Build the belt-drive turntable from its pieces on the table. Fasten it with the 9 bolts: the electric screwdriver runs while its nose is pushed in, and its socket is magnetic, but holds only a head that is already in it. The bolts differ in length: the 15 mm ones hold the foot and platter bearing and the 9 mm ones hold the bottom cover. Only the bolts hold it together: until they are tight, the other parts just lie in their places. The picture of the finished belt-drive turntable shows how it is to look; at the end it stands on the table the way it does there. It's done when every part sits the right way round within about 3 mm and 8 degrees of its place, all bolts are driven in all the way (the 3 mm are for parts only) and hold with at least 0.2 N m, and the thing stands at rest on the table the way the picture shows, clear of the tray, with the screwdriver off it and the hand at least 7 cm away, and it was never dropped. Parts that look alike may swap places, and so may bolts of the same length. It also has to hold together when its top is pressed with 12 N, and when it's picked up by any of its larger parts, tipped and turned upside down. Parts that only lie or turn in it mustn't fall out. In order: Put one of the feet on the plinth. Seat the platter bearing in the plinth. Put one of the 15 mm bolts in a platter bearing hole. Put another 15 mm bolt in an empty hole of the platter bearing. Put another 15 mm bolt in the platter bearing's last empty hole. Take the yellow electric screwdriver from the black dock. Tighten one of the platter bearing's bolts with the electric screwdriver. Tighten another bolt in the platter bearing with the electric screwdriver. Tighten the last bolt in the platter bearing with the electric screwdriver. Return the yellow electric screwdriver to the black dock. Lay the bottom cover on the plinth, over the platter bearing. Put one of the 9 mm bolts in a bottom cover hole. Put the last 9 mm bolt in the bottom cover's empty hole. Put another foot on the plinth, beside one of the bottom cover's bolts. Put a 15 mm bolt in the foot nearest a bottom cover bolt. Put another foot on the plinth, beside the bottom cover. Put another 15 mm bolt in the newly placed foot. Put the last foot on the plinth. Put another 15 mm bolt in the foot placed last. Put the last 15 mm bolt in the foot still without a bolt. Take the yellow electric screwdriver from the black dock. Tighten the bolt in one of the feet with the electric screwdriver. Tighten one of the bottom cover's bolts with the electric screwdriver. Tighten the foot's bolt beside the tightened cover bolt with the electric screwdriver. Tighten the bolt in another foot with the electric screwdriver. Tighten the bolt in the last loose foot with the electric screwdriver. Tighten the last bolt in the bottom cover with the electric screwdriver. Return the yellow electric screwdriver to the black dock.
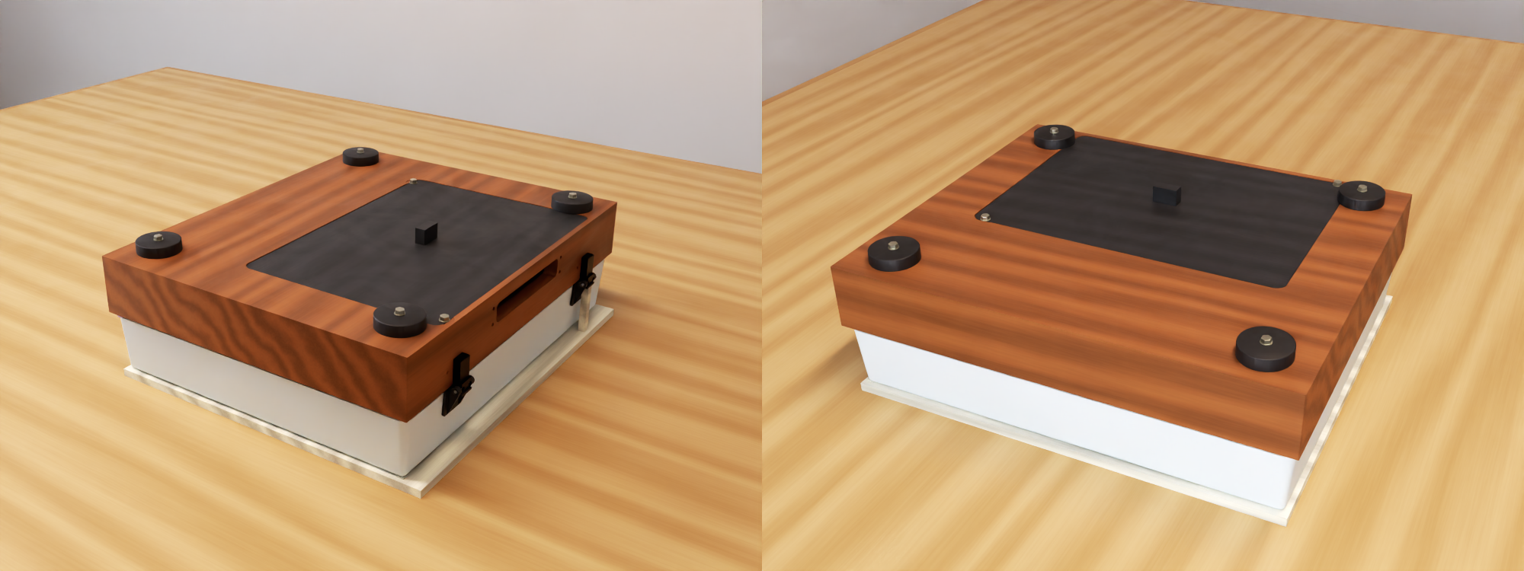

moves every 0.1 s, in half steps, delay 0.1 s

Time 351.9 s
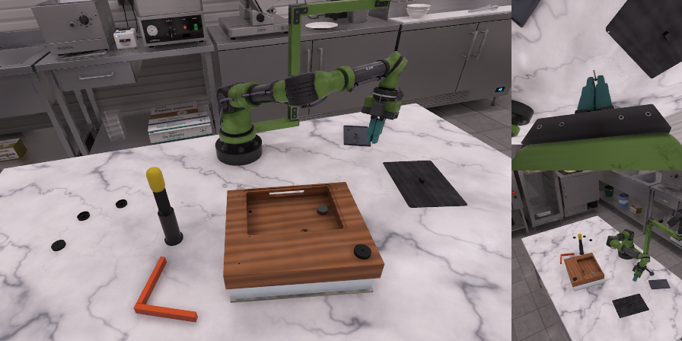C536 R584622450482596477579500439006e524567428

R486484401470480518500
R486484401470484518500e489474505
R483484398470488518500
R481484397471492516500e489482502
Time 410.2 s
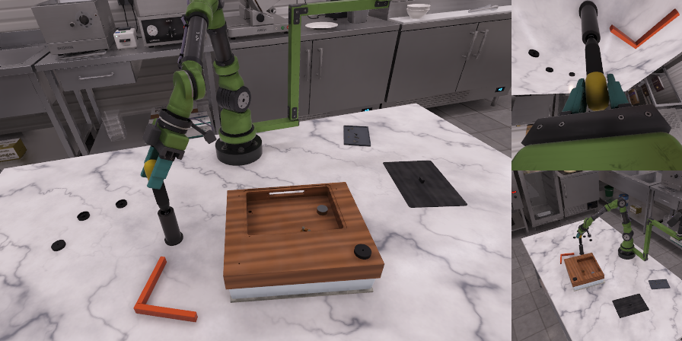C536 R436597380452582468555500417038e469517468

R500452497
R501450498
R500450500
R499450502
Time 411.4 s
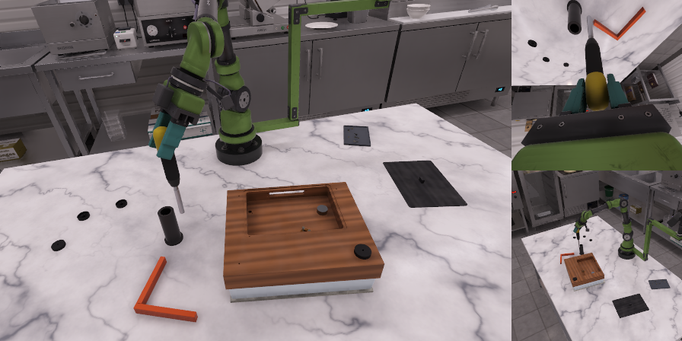C536 R448576374452582468556500417038e471517467

R597492459498486499500
R595492465500486500500
R599492473500486500500
R601494480500484500500
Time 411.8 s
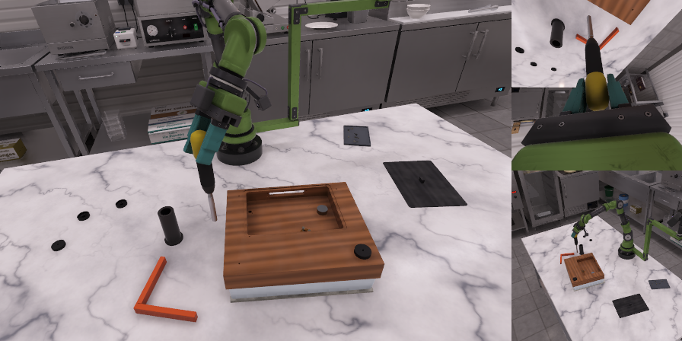C536 R471574364455582464563500422038e471519458

R601494490498482499500
R602496500498482499500
R602498505500484500500
R604500506500484500500
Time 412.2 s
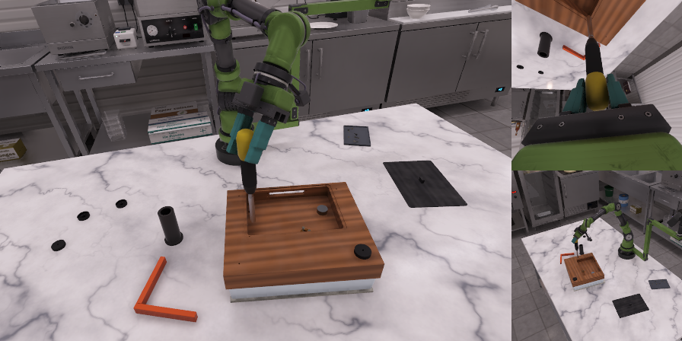C536 R492573362460582458572499431038e475522452

R600504506500484500500
R589510503500486500500
R567520499500490500500
R538528498
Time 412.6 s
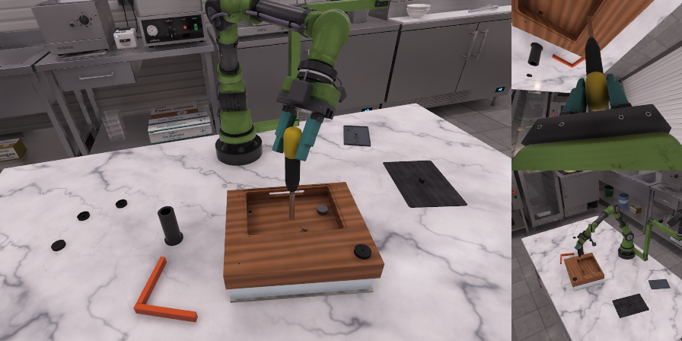C536 R513574363465582454579500439038e481524446

R516530499
R504526501
R500518503
hold
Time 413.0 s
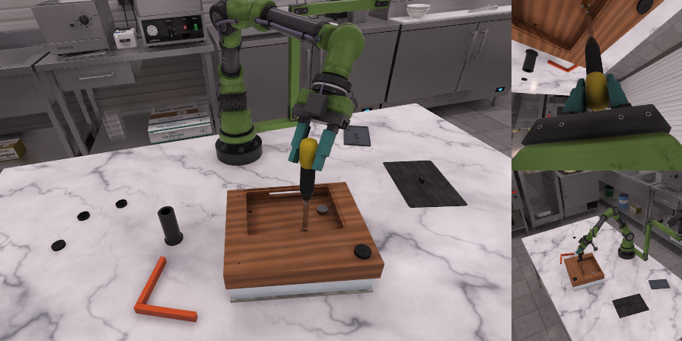C536 R519580362466582453581500441038e483526444

hold
hold
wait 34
R500500500
R499502502
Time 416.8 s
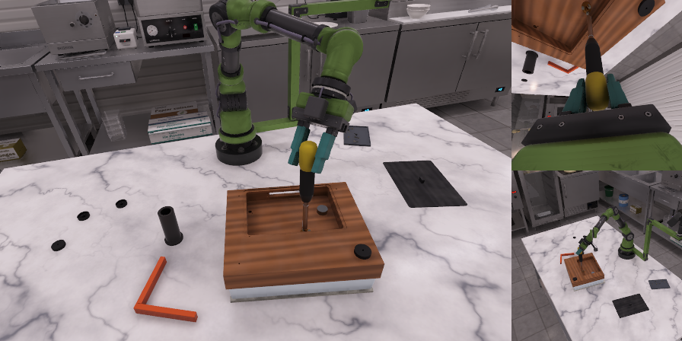C536 R518582363466582453580500441038e483526444

R498506503
R498508503
R499508502
R499508502
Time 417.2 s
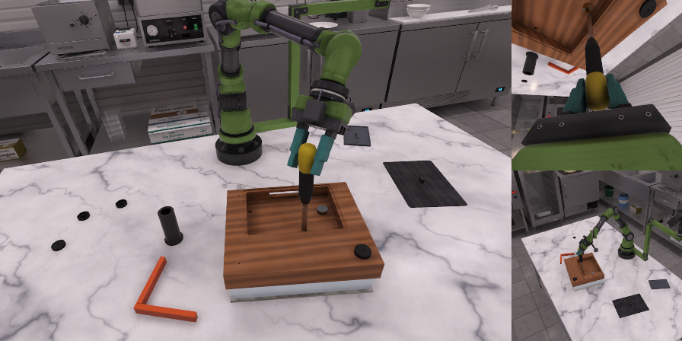C536 R518583363466582453580500441038e483526444

R502508501
R500504500
R500502500
R500502500
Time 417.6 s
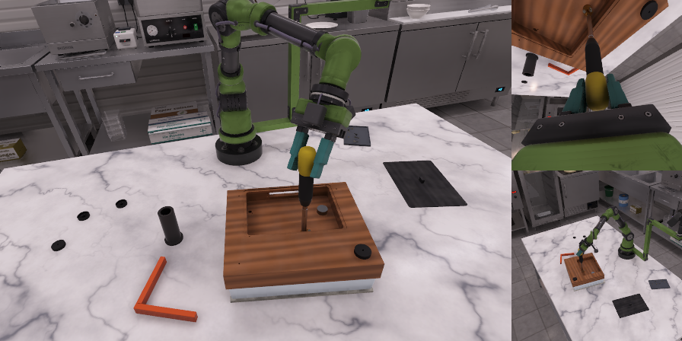C536 R518585363466582453580500441038e483526444

R500502500
R500504500
hold
hold
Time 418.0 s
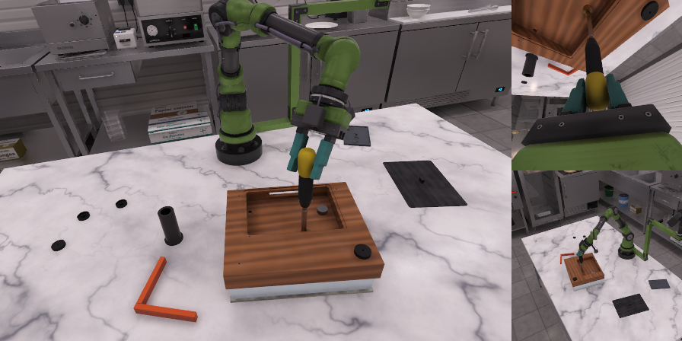C536 R518585363466582453580500441038e483526444

hold
hold
hold
hold
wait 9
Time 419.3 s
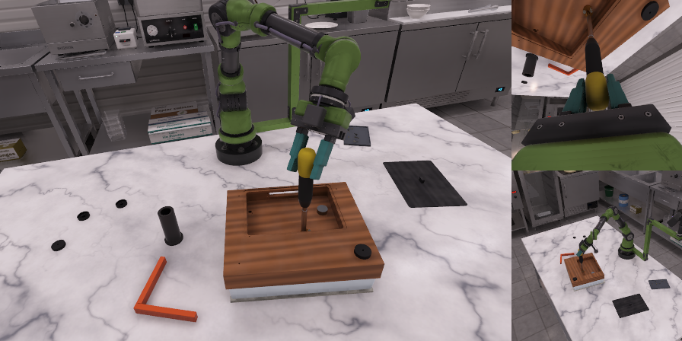C536 R518585363466582454580500441038e483526444

R501502498
hold
R500506500
R500508500
R498510499
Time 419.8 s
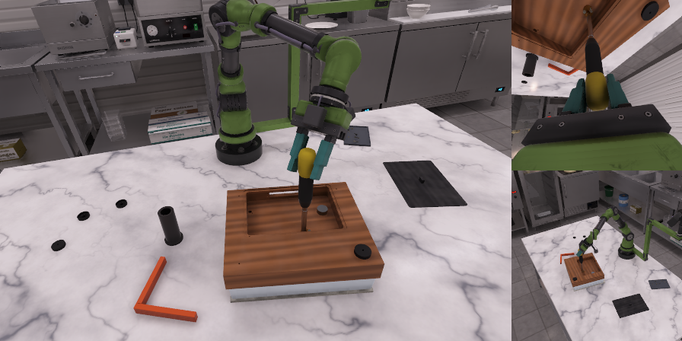C536 R518586363466582454580500441038e483526443

hold
R498508499
R500508500
R500506500
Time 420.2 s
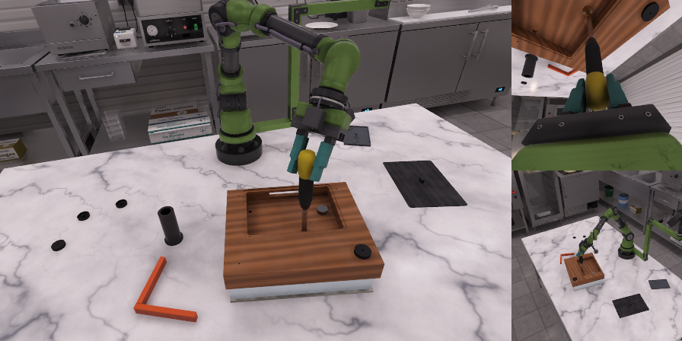C536 R518586363466582453580500441038e483526443

hold
R501506498
hold
R500508500
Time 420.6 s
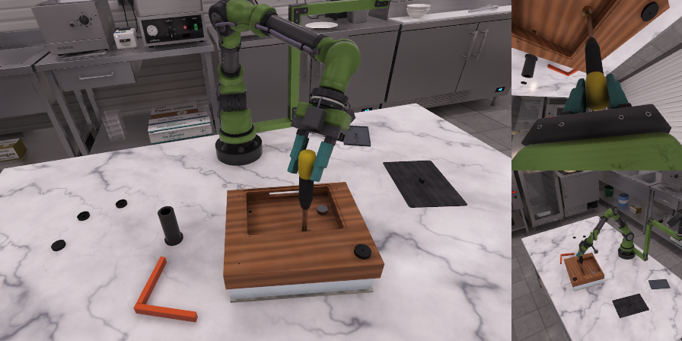C536 R518586363466582453580500441038e483526443

R500508500
hold
hold
R500508500
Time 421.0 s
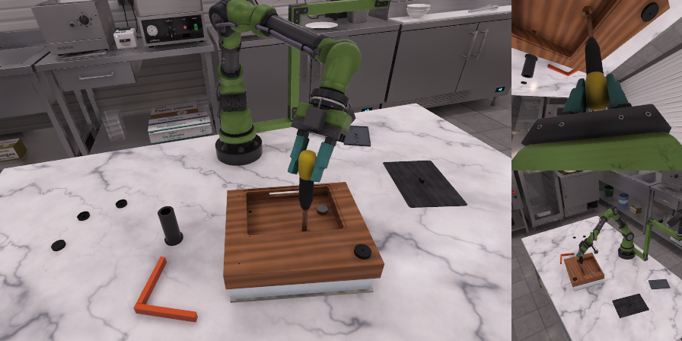C536 R518587363466582453580500441038e483527443

hold
hold
hold
hold
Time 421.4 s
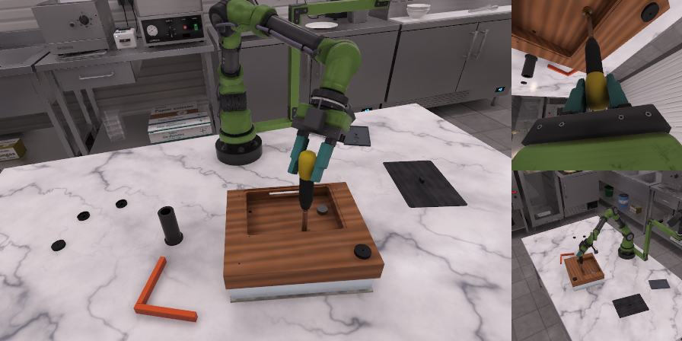C536 R518587363466582453581500441038e483527443

hold
hold
hold
R500508500
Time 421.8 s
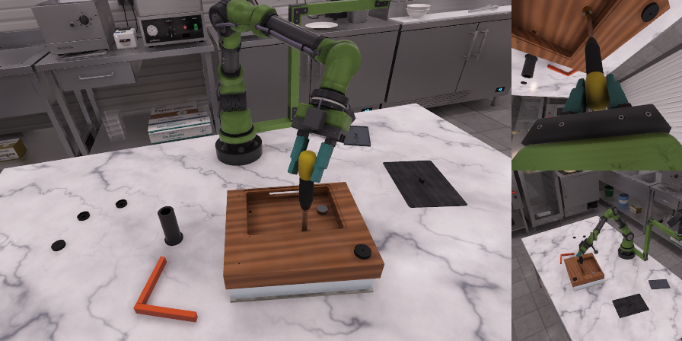C536 R518587363466582453581500441038e483527443

hold
hold
hold
hold
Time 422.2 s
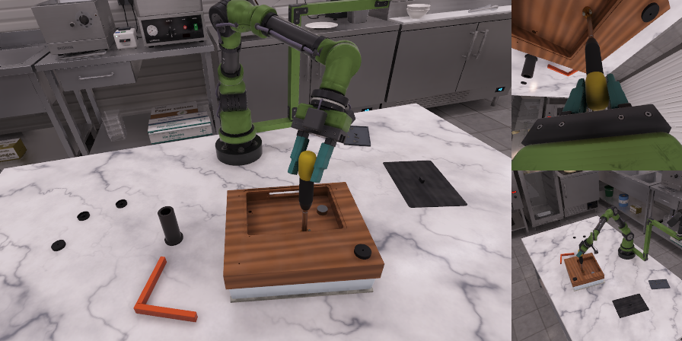C536 R518587363466582453581500441038e483527443

R498508499
hold
hold
hold
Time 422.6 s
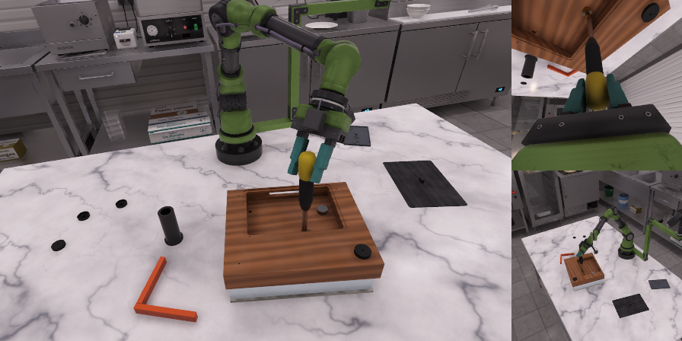C536 R518587363466582453581500441038e483527443

hold
hold
hold
R500508500
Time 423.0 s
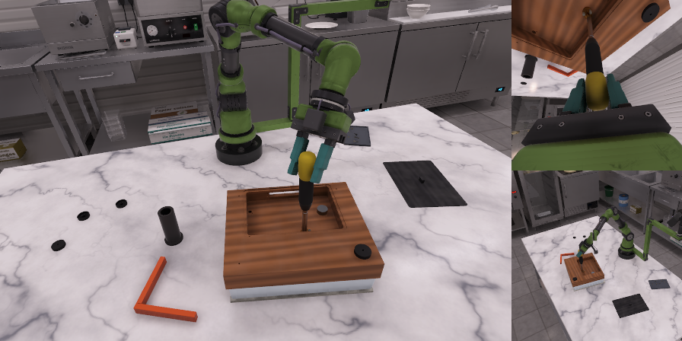C536 R518587363466582453581500441038e483527443

hold
hold
R500508500
hold
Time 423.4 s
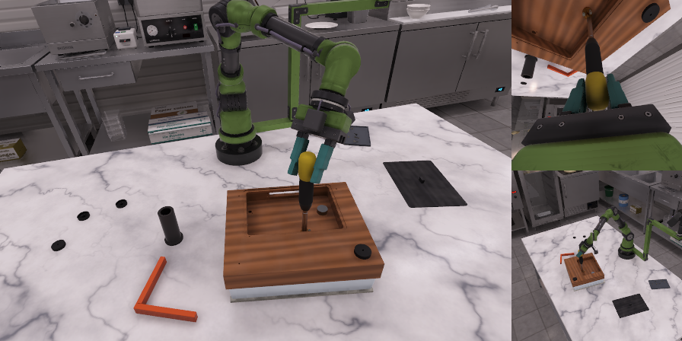C536 R518587363466582453581500441038e483527443

hold
hold
hold
R498508499
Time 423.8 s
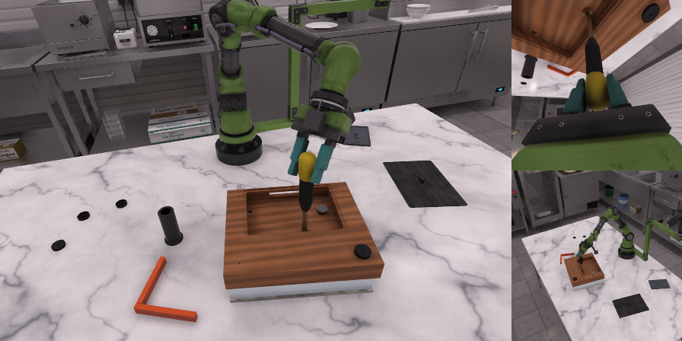C536 R518588363466582453581500441038e483527443

hold
hold
R500508500
hold
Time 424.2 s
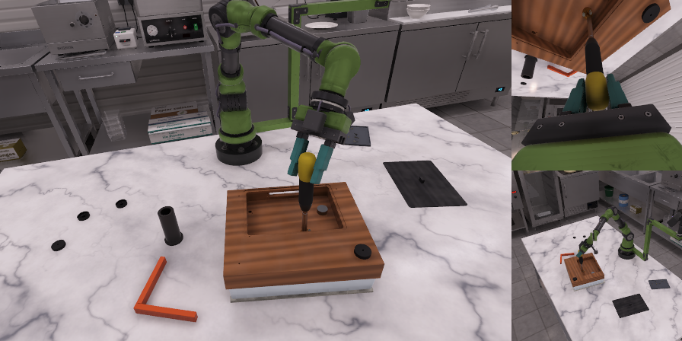C536 R518588363466582453581500441038e483527443

hold
R500508500
hold
hold
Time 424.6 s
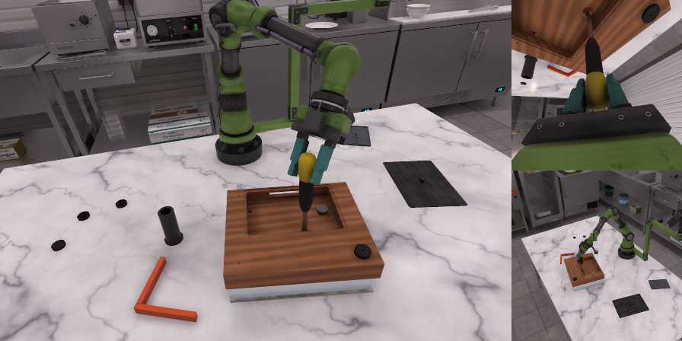C536 R518588363466582453581500441038e483527443

hold
hold
R500508500
R500510500
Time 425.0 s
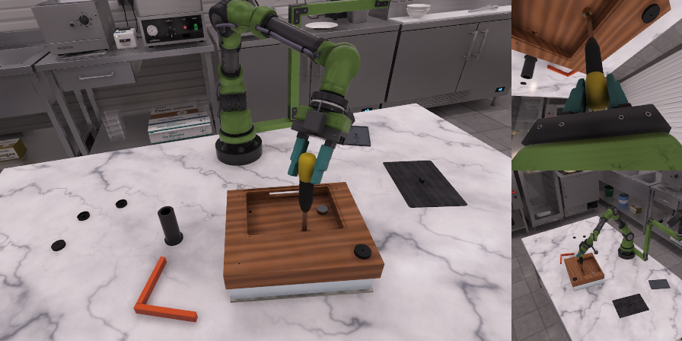C536 R518588363466581453581500441038e483527443

hold
hold
hold
hold
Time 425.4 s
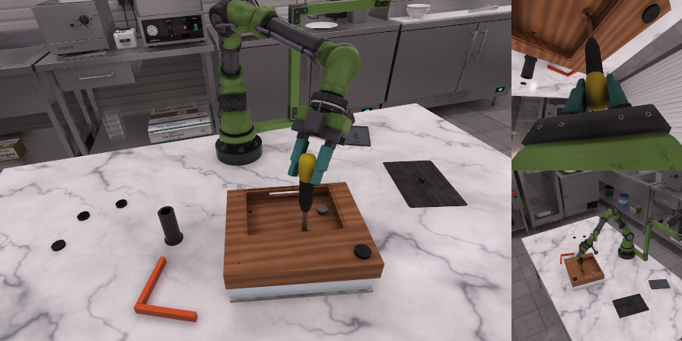C536 R518588363466581453581500441038e483527443

hold
hold
hold
hold
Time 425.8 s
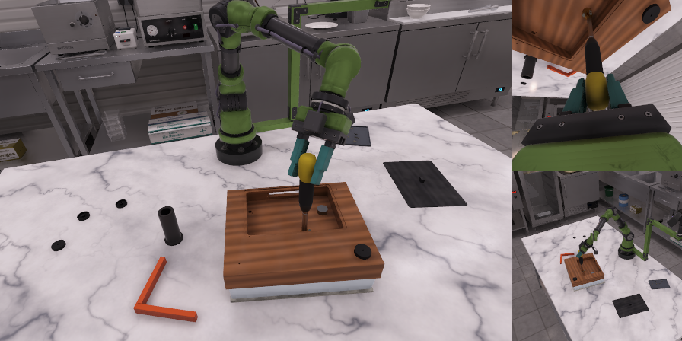C536 R518588363466581453581500441038e483527443

hold
hold
hold
hold
hold
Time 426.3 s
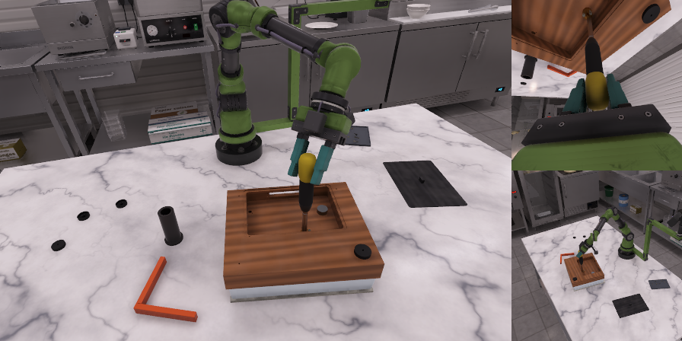C536 R518588363466581453581500441038e483527443

hold
hold
R500504500
R500498500
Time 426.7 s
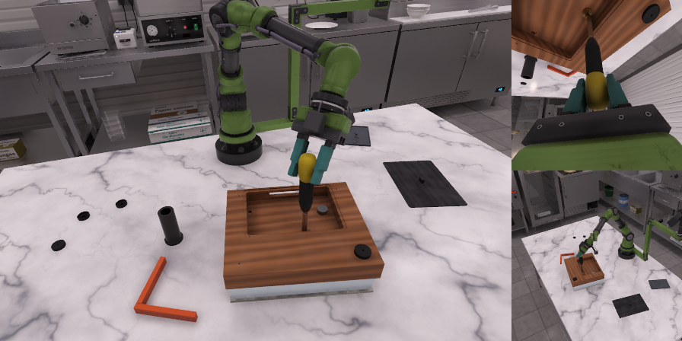C536 R518588363466581453581500441038e483527443

R500494500
R500492500
R500490500
hold
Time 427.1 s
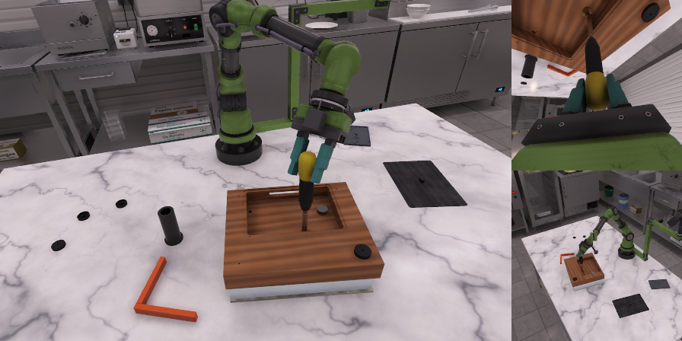C536 R518587363466582453580500441038e483527443

hold
hold
hold
hold
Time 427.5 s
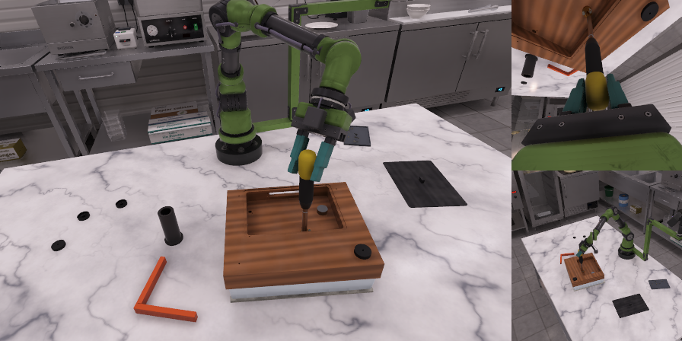C536 R518586363466582453580500441038e483527443

hold
hold
hold
hold
